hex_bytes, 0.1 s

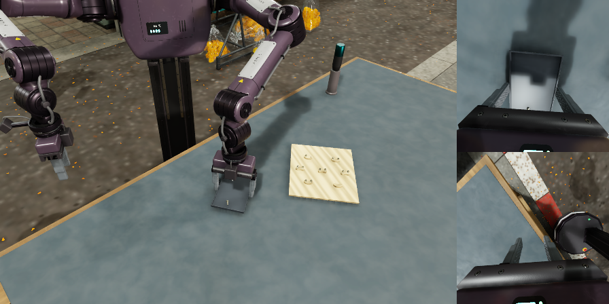R -426 617 686, 0 100 0, -23 0 97, 44. L 12 755 747, -1 100 0, 96 0 -27, 96. Base. Camera 772, 0 64 77, 100 1 0

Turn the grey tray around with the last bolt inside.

80080080080080080099A7FB7F77FB80C80894F388800800800
